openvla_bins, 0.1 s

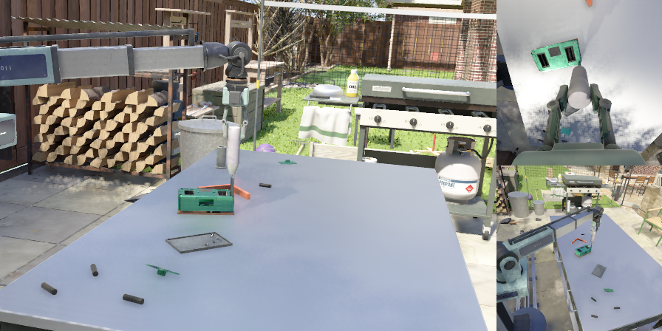R -41 -95 1744, -5 97 24, 100 6 -5, 37. Base. Camera 555, 5 -97 -23

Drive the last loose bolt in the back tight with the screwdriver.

128 128 128 128 128 128 4 128 128 128
